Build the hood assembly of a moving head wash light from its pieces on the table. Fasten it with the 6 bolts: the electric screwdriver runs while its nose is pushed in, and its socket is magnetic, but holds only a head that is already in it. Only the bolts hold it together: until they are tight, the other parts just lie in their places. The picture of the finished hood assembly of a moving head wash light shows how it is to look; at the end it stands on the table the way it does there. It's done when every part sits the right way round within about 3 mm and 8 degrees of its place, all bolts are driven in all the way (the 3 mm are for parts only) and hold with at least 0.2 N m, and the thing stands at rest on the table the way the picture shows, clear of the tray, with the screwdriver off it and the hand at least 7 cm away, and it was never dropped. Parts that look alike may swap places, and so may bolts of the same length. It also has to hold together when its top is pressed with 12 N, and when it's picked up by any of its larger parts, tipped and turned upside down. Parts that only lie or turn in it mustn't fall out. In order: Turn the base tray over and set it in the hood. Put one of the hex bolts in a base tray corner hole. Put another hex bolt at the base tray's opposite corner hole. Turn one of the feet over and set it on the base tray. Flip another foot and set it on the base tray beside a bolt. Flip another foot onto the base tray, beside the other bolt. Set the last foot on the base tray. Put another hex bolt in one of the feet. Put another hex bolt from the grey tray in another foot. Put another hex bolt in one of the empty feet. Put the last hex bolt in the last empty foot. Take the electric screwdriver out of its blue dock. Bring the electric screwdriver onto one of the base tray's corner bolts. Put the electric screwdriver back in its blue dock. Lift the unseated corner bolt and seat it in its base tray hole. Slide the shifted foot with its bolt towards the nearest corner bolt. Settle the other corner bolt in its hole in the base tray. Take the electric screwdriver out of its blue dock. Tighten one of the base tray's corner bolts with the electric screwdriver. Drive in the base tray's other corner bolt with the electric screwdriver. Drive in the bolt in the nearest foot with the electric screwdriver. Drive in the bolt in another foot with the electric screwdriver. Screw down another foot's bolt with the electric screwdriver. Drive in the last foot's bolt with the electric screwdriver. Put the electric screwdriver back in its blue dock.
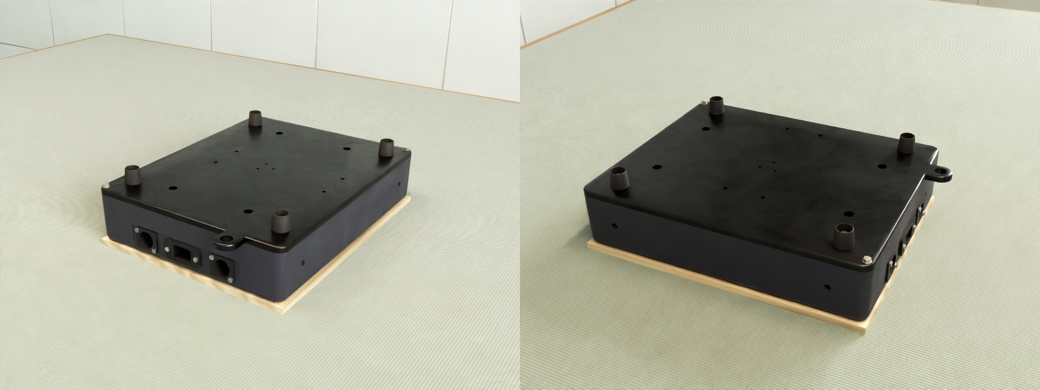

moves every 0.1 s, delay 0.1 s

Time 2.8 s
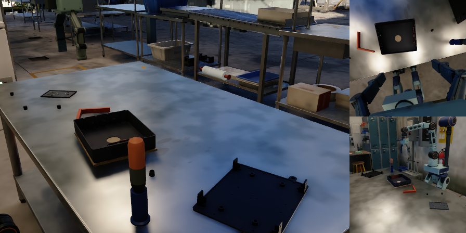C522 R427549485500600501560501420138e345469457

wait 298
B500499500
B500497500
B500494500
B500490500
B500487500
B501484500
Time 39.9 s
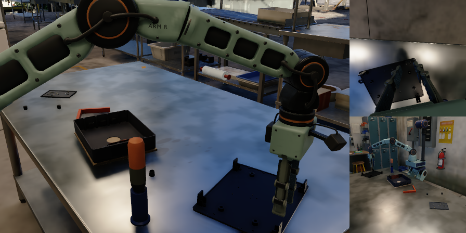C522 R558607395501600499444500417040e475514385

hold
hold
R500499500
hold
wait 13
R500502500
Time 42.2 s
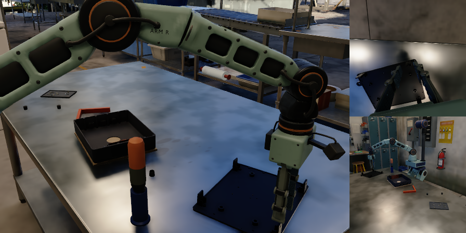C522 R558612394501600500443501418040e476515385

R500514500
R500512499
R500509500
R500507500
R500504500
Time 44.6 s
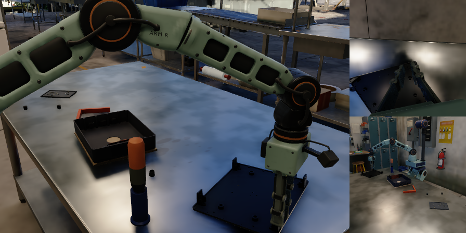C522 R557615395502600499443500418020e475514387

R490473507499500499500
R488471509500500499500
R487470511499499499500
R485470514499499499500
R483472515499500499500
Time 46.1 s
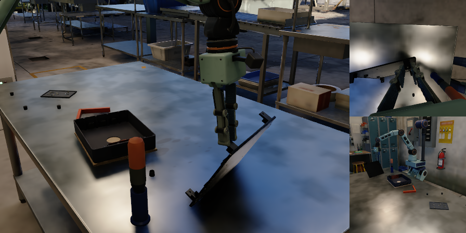C522 R528577416511599492442500418020e442484394

R472495520500499499500
R473497520
R475500518500499500500
R477502516499499500500
R479503514499499500500
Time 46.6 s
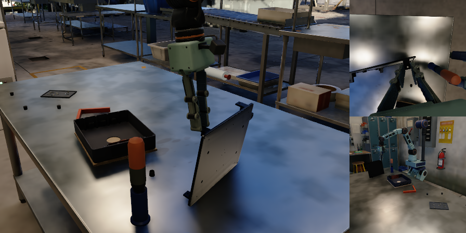C522 R515574426514599490442500418021e431479394

R482503512
R487503509500500500500
R490503506
R493503505500500500500
R496502503
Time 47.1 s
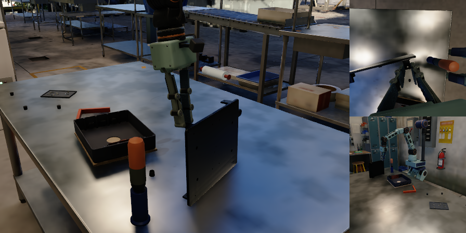C522 R505575433516598489443500418020e426477395

hold
R500501500
hold
hold
hold
R501503499500499500520
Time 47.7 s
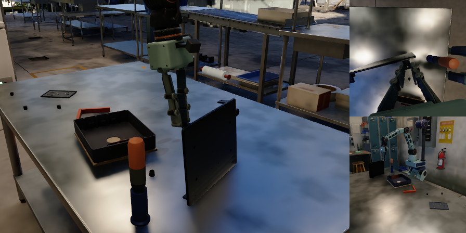C522 R504575434515598489442500418020e426477395

hold
hold
hold
hold
R500498500
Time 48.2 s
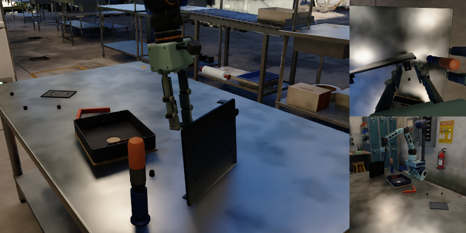C522 R504576434515598490443500418040e426477395

R500495500
R498489500
R497484501
R497482501
R498482502
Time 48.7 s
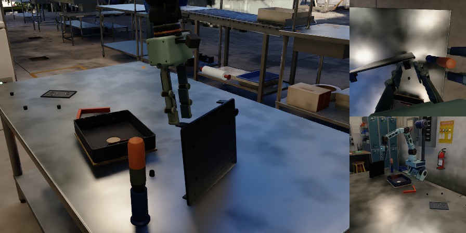C522 R503572434515598490443500418040e425476394

R498486502
R499491502
R500495501
hold
hold
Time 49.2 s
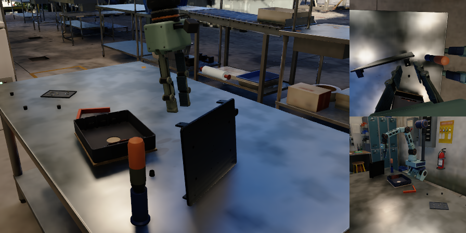C522 R502565435516598490443500418040e423475392

hold
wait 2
R500500500500500500504
R501500502500497500500
R503499503500492501500
R506499505500487502500
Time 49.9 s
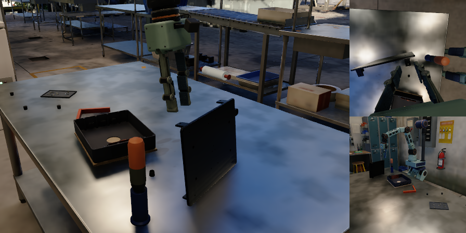C522 R503565435516598490446500416044e424475393

R509499506499482502500
R511500508499476503500
R513500510499472503500
R514501510499471503500
R514501510499471504500
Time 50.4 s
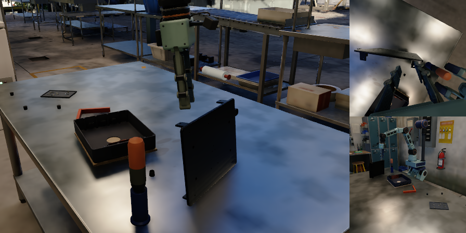C522 R508564439514599494480497402044e429478394

R514501510498471503500
R515502510498470503500
R514502510497471503500
R514502510497471502500
R514503510497471501500
